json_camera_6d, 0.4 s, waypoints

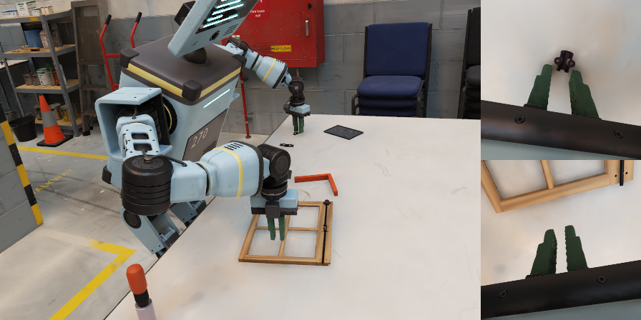R 95 189 1098, 11 90 42, 97 -1 -24, 13. L 267 -140 1983, 11 90 42, -60 -27 75, 24. Base. Camera 755, -11 -90 -42
{"right": {"position": [0.095, 0.189, 1.098], "rotation": [0.216, -0.437, 0.873, 0.970, -0.007, -0.243], "gripper": 0.013}, "left": {"position": [0.267, -0.140, 1.983], "rotation": [-0.791, 0.332, -0.514, -0.603, -0.274, 0.749], "gripper": 0.024}, "base": [0.000, 0.000, 0.000]}

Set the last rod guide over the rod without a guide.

{"right": {"position": [0.095, 0.189, 1.098], "rotation": [0.216, -0.437, 0.873, 0.970, -0.007, -0.243], "gripper": 0.013}, "left": {"position": [0.268, -0.132, 1.988], "rotation": [-0.792, 0.330, -0.513, -0.600, -0.274, 0.751], "gripper": 0.024}, "base": [0.000, 0.000, 0.000]}
